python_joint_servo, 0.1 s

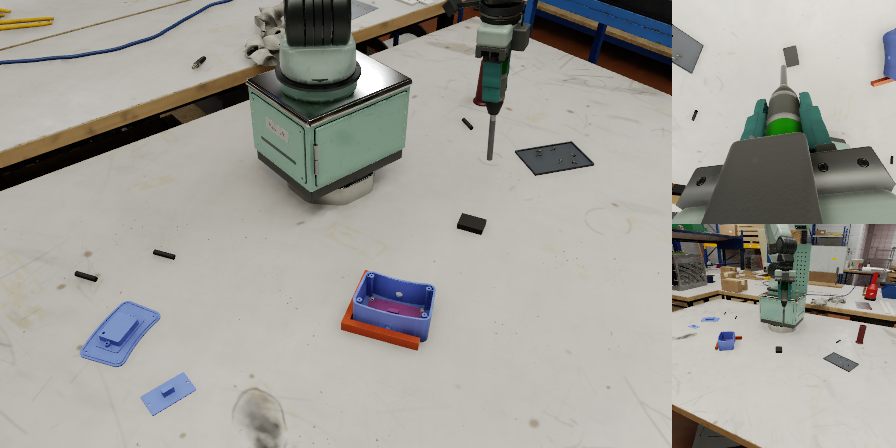R joints 35 15 72 134 -26 38 32, 287 134 294, 9 4 -100, 40 -92 0, 35. Camera 875 -688 816, -59 48 -65, 63 78 0
arm.servo_j([0.604, 0.260, 1.252, 2.347, -0.449, 0.666, 0.555])
arm.gripper.move(0.035)

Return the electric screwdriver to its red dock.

arm.servo_j([0.344, 0.327, 1.171, 2.267, -0.469, 0.765, 0.710])
arm.gripper.move(0.000)
